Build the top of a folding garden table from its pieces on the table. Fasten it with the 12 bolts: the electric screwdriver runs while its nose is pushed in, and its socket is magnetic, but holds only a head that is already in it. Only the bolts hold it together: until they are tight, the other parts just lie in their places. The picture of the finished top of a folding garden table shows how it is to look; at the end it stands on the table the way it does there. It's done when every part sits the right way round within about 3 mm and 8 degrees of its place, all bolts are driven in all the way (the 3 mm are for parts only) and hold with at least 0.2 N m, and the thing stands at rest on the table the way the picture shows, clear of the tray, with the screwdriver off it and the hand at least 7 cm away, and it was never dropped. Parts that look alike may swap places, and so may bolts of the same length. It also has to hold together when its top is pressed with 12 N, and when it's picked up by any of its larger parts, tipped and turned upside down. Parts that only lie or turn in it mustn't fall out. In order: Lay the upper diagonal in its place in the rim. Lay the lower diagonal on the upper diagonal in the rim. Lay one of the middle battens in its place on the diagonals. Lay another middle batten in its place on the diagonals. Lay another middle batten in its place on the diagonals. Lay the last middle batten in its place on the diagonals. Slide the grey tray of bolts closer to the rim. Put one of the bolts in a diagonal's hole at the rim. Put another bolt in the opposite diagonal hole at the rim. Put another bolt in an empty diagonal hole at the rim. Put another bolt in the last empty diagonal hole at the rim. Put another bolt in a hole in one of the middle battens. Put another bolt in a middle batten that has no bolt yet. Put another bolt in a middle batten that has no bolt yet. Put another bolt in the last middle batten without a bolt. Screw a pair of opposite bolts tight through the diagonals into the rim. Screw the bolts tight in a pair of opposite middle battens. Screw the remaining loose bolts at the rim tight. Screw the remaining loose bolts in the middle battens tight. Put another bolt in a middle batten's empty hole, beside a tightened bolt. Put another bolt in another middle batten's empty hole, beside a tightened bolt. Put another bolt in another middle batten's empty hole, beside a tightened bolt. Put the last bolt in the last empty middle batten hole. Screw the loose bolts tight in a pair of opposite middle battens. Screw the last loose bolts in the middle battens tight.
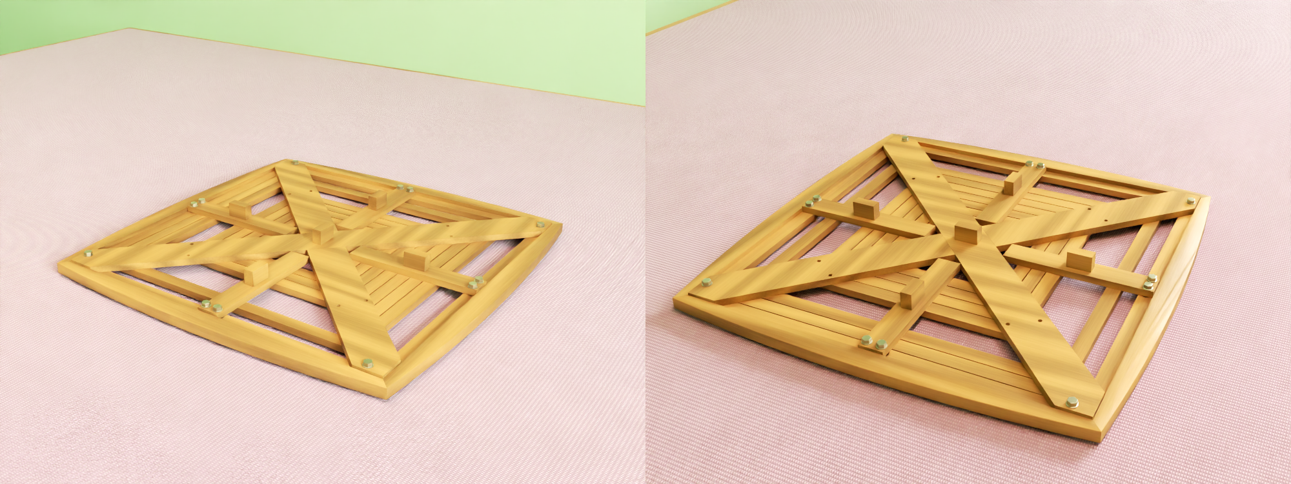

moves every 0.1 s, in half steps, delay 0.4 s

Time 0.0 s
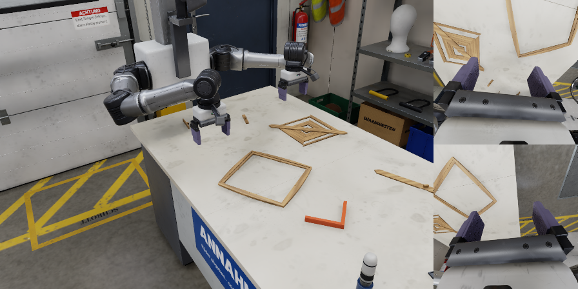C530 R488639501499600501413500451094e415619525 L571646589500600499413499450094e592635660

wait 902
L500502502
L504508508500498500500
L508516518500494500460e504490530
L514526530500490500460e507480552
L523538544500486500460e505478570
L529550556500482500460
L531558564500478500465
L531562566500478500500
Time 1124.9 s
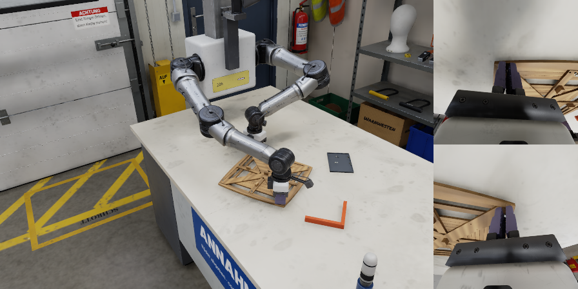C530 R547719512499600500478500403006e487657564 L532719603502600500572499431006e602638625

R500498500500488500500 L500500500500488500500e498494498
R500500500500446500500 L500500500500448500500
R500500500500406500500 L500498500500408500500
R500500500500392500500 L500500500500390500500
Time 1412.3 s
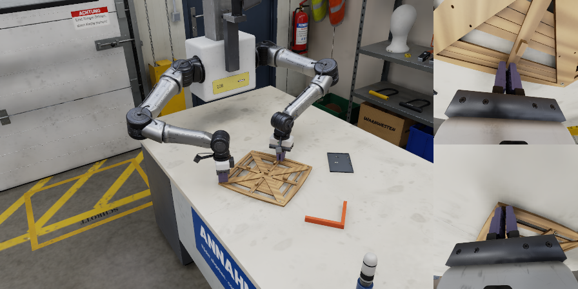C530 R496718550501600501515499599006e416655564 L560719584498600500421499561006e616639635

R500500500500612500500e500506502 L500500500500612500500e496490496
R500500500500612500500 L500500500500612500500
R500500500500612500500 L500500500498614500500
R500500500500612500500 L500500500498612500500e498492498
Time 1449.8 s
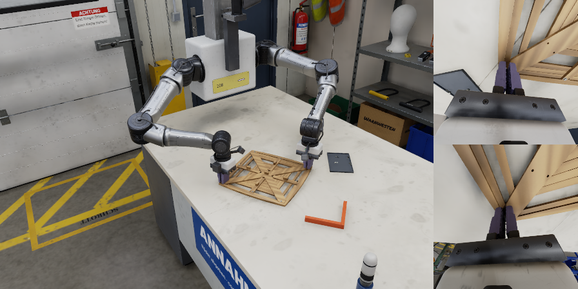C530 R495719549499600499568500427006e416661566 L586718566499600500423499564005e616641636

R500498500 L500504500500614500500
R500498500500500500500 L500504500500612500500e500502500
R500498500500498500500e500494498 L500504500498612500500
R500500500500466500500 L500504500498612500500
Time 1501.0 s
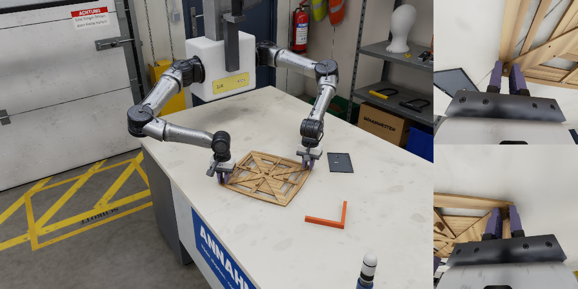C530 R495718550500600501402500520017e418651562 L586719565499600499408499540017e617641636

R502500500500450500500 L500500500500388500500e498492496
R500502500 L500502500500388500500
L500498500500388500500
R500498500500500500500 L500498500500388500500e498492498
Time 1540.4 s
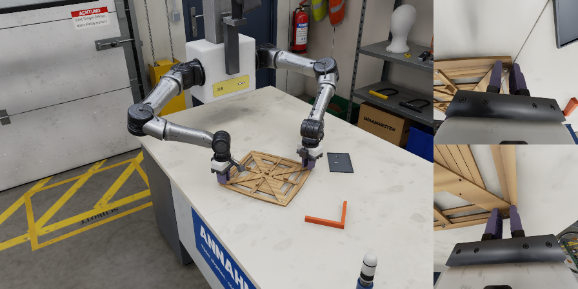C530 R495718549499600500444500417017e418649561 L586719567502600500565499424017e615639634

hold
hold
hold
hold
hold
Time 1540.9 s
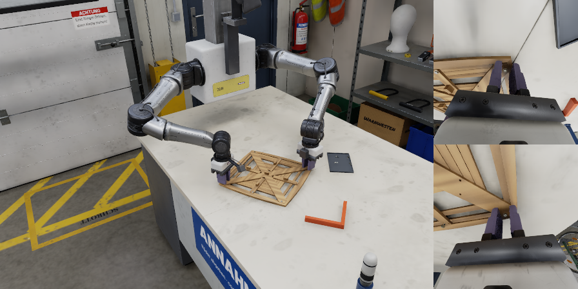C530 R495718549499600500444500417017e418649561 L586719567502600500565499424017e615639634

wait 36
R500500500500516500500
R500502502502544500500 L498500502500498500500
R500502502502548500483 L498500502498498500489
R500500500500524500500
R500500500 L502500500500500500500
R500500500500500500500
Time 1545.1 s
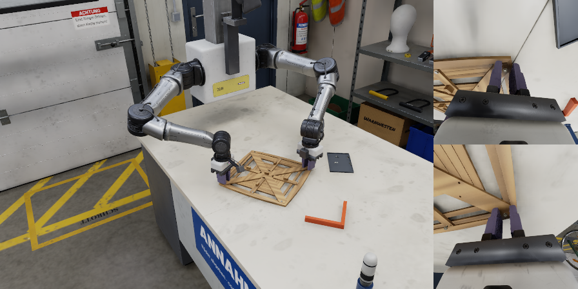C530 R495718549499600501436500423017e418650561 L586719567502600500565499424017e615639634

hold
hold
L500500500500500500497
hold
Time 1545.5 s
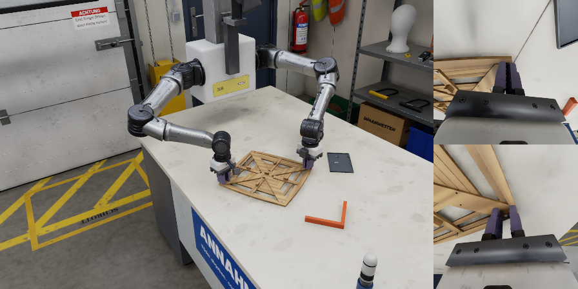C530 R495718549499600501424500435013e418650562 L586719567501600500565499424005e616638635

hold
L500500500500500500508
L500502500500526500500
L500502500500572500500
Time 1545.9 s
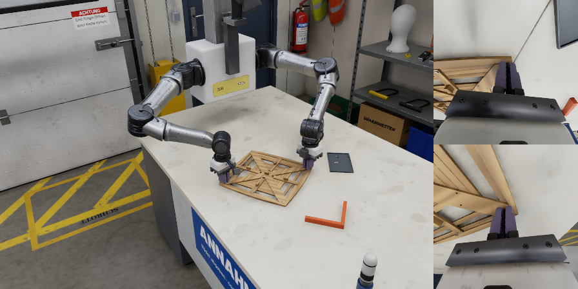C530 R495718549499600501424500435004e418650562 L586719567501600500565499424005e616638635

R500504502 L500502500500602500500e502508502
R500510502 L500502500500612500500
R498516502 L500502500500612500500e500506500
R498520504 L500502500500612500500
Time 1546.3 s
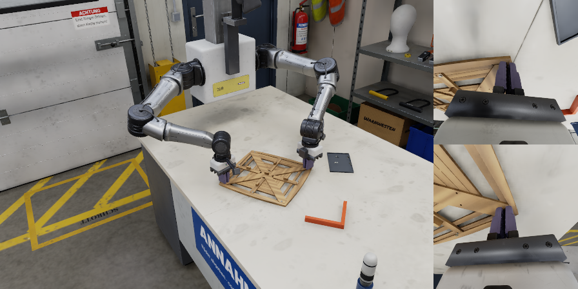C530 R495718549499600501424500435004e418650562 L586719567501600500553499415005e616639635

R498526504 L500502500500612500500
R498530504 L500502500500612500500e500506500
R498534504500524500500 L500502500500614500500
R498534504500566500500 L500502500500614500500
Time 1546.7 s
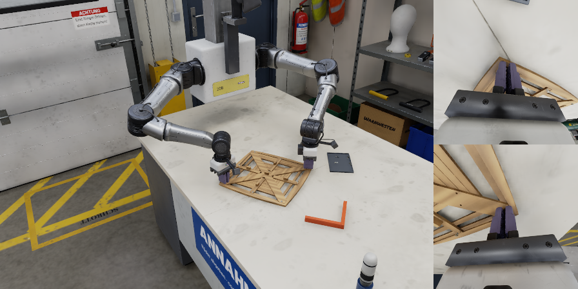C530 R495719549499600501424500435004e418650562 L587719567501600499472499404005e616640635

R498534504500596500500 L500502500498614500500e500506500
R498534506502608500500 L500502500498612502500
R498534506502608500500 L498502500500612500500
R498534508502606500500 L498502502500612500500e500502498
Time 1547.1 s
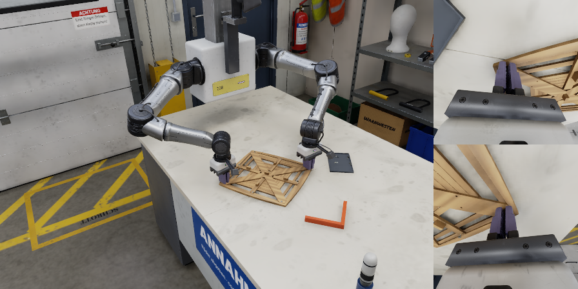C530 R495719549500600501416500445005e418650562 L587719566500600500409500459005e616642635

R500534508502608500500e500524500 L498502502500614500500
R500534508502608500500 L498502502500614500500
R502534508500608500500 L498502502498612502500e500504500
R504534508500608500500 L500502504500612502500
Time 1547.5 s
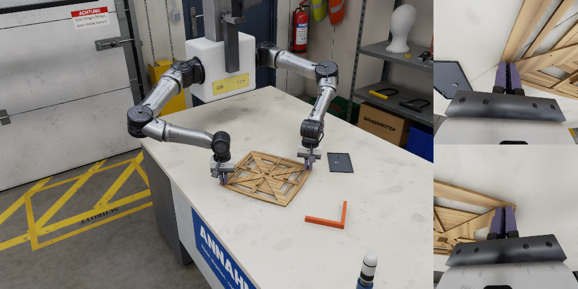C530 R495719549500600501402500520005e418652562 L586719565499600500409499541005e617643636

R504534508500608500500 L500502502500614500500
R506534506500606500500 L500502502500612500500e500502500
R506534504500606500500e504524504 L500502502500612502500
R504534504500608498500 L500502502500614500500
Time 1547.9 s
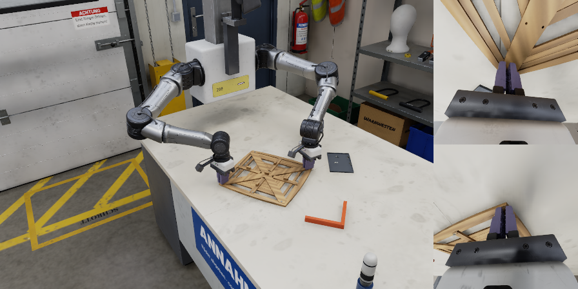C530 R495719549501600501446500584005e417654563 L585719565499600501472499596005e617644636

R504534502500584498500 L500502502498612500500
R502534502500542500500 L500502502500614502500
R502530502 L500502500500614500500e500504500
R502522500 L500502500500612500500
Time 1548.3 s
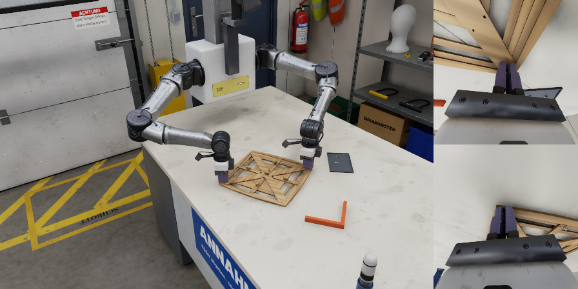C530 R496719549501600500522500598005e416657563 L585719566500600502554498584005e617644636

R504512500e504500498 L498502500500586502500
R504504500 L498502500498542502500
R504500500500502500514 L498500500498512500515
R504500500500502500512 L498500500500500500512
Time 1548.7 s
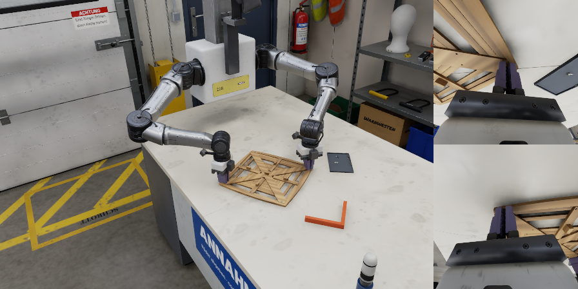C530 R496719549501600500548500588005e416658564 L585719567502600502600498503005e617645636

hold
hold
R502498500 L498500500500474502500
R500498498 L500500500500428502500e500494500
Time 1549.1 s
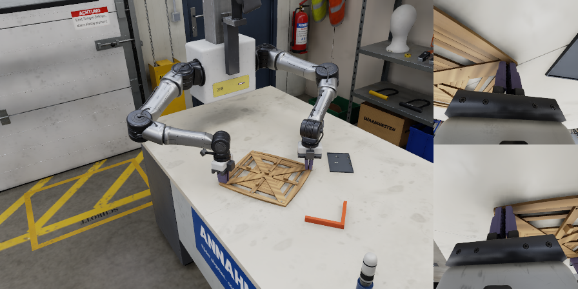C530 R496719549501600499549500587005e416657563 L585719567502600501599498484005e617645636

R500498498 L500500500500396500500
L500500500500388500500
R500500500 L500502500500388500500e500496500
L500500500500388500500
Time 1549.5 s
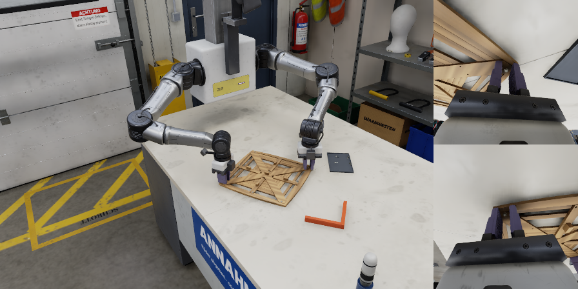C530 R497718549501600499549500587017e416657563 L585719567501600501600499499017e617645636

L500500500500388500500
L500500500500386500500e498496498
L500502502502386500500
L500502500500388500500e498494498
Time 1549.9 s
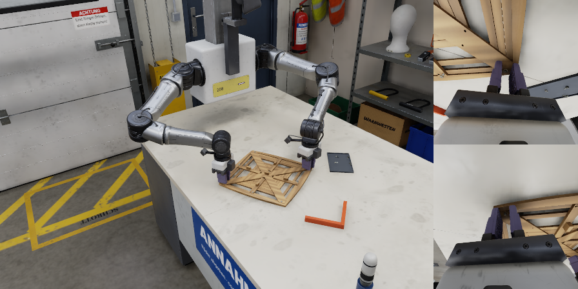C530 R497718549501600500549500587017e416657563 L585719566500600501559499581017e617644636

L500504500500388500500
L500498500500388500500
L500500500500388500500e498496498
L500500500500388500500
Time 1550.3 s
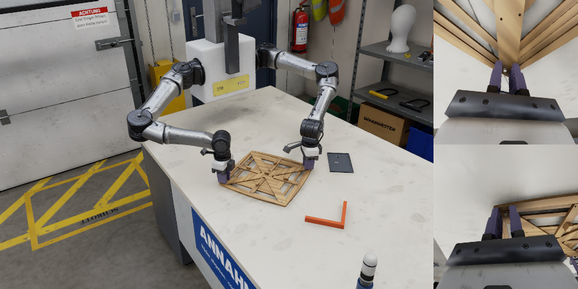C530 R497718549501600499549500587017e417656563 L585719565499600501487499599017e617644636

L500500498500386500500e498494496
L500502500500388500500
L500498502500388500500e498494498
L502498500500386500500
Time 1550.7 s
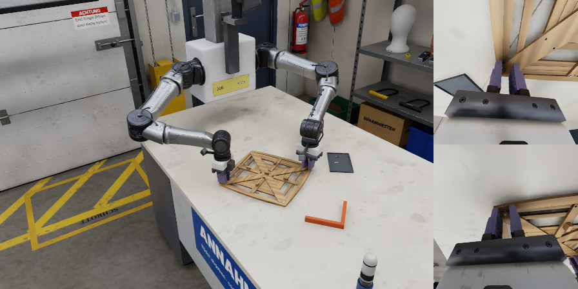C530 R497718549501600499549500587017e417656563 L586719565499600500417499555017e617643636

L500502498500386500500e498494498
L498504500500388502500
L500498502500388502500e500492500
L502498500500388500500
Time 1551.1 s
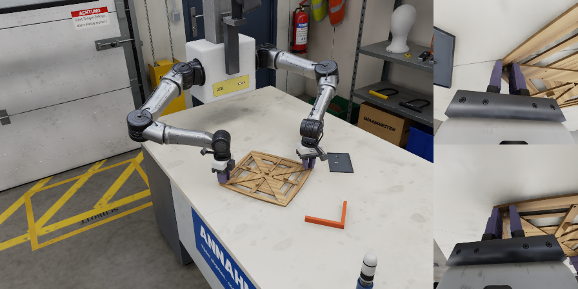C530 R497717549501600499549500587017e416657563 L587718566500600499404499472017e617642636

L500502498500388500500
L498502500500388500500e498494498
L500500502500388500500
L500500502500388500500e498490498
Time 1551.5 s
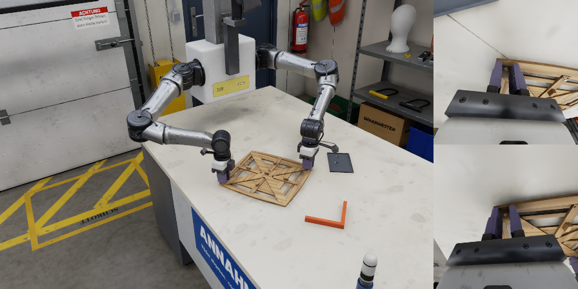C530 R497718549501600500549500587017e416657563 L587718567500600499458499409017e616641635

L502500500500414500500
L500498498500458500500
hold
hold
